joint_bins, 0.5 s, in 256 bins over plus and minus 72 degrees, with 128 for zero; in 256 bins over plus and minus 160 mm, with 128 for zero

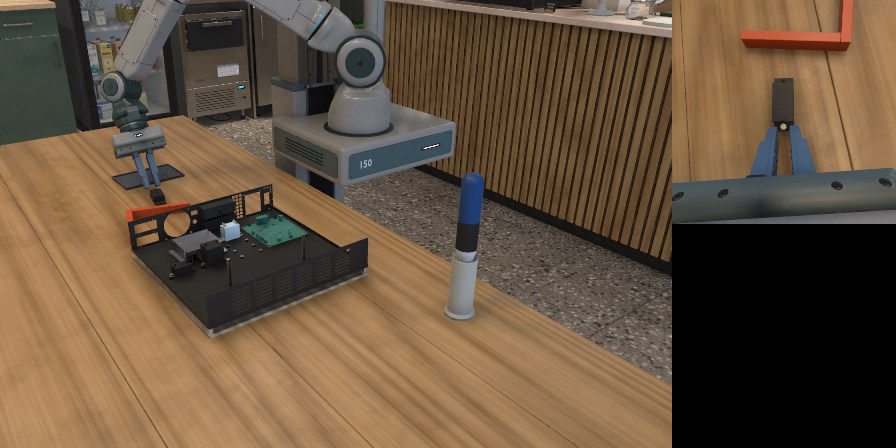R joints 127 51 4 96 25 53 -136, -139 -443 789, 48 1 -88, -10 -99 -7, 12. Torso joints 501. Base. Camera 1146 -868 1304, -72 54 -43, 59 81 0

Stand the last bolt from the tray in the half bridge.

118 117 116 143 137 105 159 28 128 128 128 128
